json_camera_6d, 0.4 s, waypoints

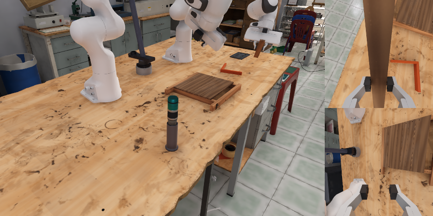R 167 -302 1064, -17 39 90, 68 71 -18, 38. L 572 -355 1407, -29 96 -7, -93 -26 27, 26. Camera 560, 0 -87 -50
{"right": {"position": [0.167, -0.302, 1.064], "rotation": [0.717, -0.580, 0.387, 0.676, 0.714, -0.183], "gripper": 0.038}, "left": {"position": [0.572, -0.355, 1.407], "rotation": [-0.235, -0.143, -0.961, -0.929, -0.258, 0.266], "gripper": 0.026}}

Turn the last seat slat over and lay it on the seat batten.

{"right": {"position": [0.194, -0.286, 1.039], "rotation": [0.655, -0.755, 0.010, 0.753, 0.652, -0.089], "gripper": 0.038}, "left": {"position": [0.509, -0.348, 1.328], "rotation": [-0.209, -0.373, -0.904, -0.896, -0.297, 0.330], "gripper": 0.023}}
